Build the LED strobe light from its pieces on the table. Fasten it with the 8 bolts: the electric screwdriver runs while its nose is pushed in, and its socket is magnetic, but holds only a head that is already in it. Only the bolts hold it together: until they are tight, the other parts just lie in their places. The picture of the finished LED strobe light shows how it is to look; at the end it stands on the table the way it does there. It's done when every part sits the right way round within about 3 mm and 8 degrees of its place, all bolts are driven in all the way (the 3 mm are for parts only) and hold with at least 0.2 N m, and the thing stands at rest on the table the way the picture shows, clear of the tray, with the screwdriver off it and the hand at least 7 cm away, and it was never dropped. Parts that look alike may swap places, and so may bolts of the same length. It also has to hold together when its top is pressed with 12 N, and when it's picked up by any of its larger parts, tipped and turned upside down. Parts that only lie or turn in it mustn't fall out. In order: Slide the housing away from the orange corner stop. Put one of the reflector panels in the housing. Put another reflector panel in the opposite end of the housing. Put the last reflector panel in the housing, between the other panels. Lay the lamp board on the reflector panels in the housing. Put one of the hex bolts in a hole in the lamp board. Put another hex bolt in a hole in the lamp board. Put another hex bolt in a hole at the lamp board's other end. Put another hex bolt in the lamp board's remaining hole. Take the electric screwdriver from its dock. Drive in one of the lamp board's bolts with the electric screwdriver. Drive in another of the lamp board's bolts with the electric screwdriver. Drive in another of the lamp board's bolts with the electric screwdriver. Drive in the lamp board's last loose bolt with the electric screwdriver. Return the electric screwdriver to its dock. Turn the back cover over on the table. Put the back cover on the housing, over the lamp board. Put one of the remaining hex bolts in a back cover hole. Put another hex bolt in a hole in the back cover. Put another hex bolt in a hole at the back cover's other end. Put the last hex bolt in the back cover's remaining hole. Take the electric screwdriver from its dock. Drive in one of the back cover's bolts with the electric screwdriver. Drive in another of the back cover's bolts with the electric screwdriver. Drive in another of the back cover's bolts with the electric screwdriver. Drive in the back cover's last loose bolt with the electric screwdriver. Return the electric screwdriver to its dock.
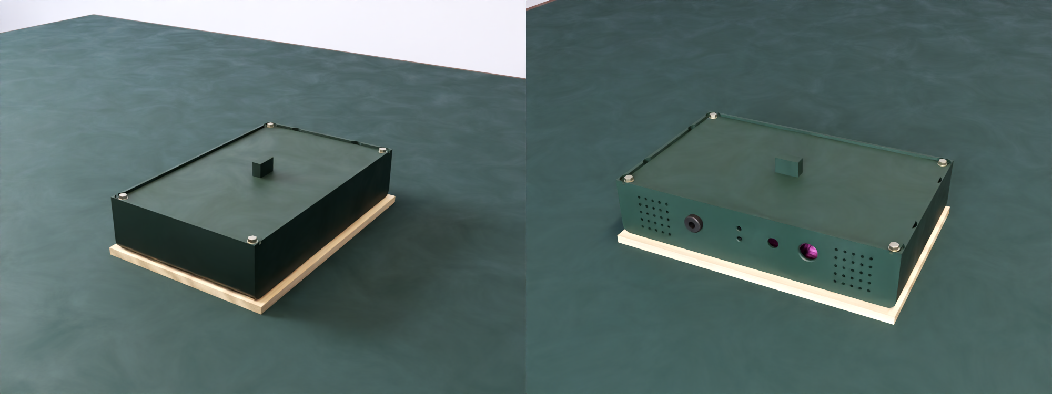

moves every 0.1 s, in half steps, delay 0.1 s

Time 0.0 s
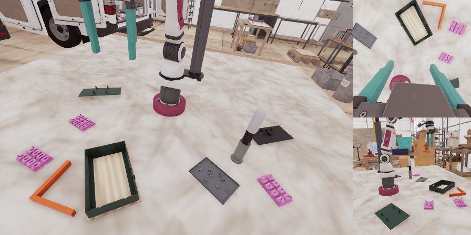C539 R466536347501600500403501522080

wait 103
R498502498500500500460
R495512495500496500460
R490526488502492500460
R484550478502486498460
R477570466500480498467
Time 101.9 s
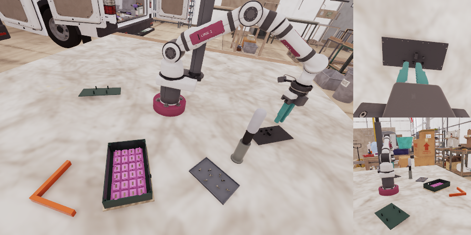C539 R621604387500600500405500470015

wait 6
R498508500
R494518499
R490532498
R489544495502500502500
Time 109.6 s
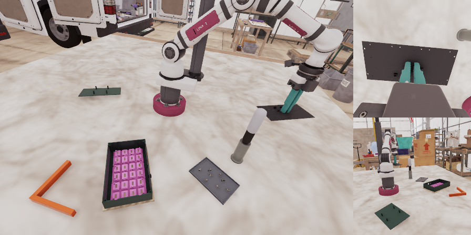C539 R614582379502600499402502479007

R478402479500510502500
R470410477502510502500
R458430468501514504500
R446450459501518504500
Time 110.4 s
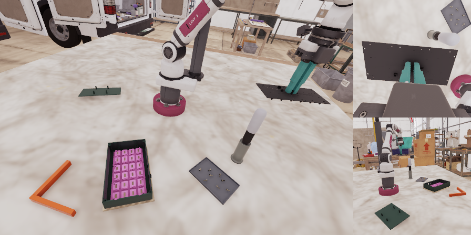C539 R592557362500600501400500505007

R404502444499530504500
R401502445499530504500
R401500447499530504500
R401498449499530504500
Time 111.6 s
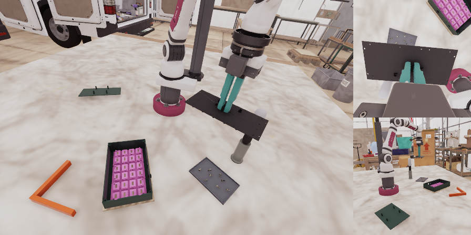C539 R531562336498600503423497563007

R408558480499526504500
R407560484500526502500
R407560486500526502500
R408562488500526502500
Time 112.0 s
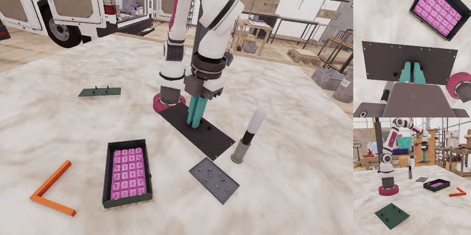C539 R515573332498600504434496575007

R411562486499526504500
R411562486499526504500
R410560488500526502500
R410560490500526502500
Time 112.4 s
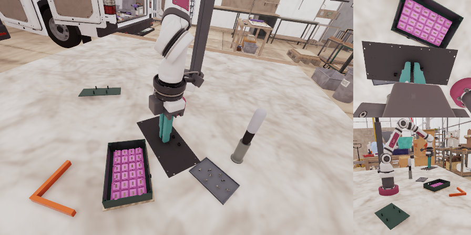C539 R496586329498600504449495586007

R411560495500528502500
R415560497502526502500
R424556502500524502500
R436548504499520504500
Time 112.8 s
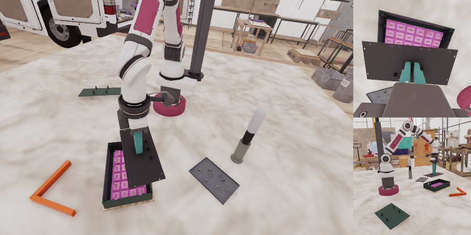C539 R479598328499600506465494594007

R454534502499514504500
R471522500500508502500
R488510499
hold
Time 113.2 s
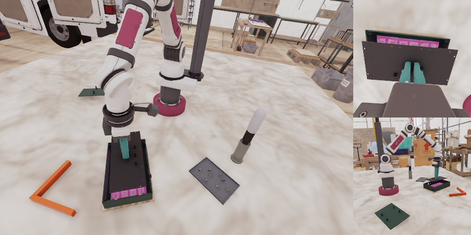C539 R471604329499600505474494596007

hold
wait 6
R500504500
R500512500500502500500
R502522500
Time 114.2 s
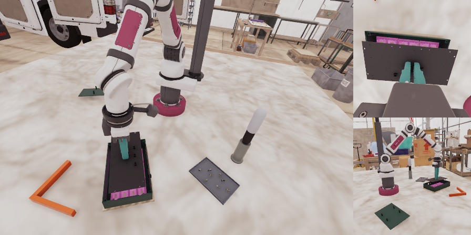C539 R470604329498600505474495596007

R500530500
R500530500
R500526500
R500518498
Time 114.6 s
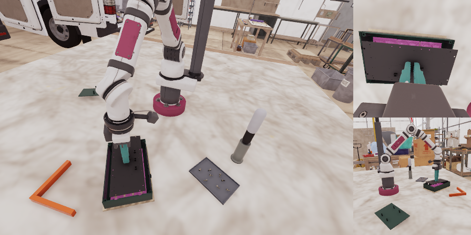C539 R471610329499600506475494597007

R501514496
R501512494498500500500
R503512497
R502514500496500499500
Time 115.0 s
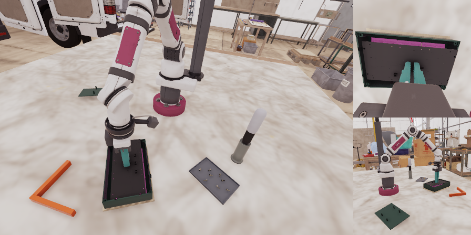C539 R471614328499600505475495597007

R500516500494500499500
R498514500494500499500
R498512500494500499500
R500510500
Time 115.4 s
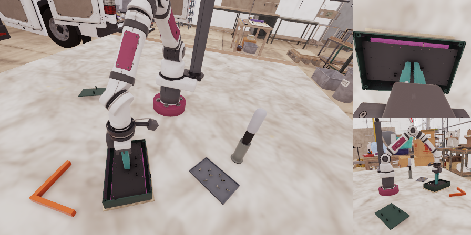C539 R471617328499600502475498597007

R500510498
R500508498
hold
R500504498
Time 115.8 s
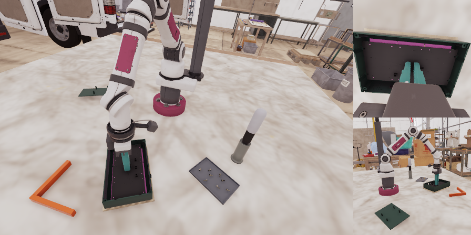C539 R471618328500600500475500597007

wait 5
R500504498498500500500
hold
hold
hold
hold
R498504498
hold
R501504496
R503504497
hold
R504502499
R504502501
R501502504
R499504506
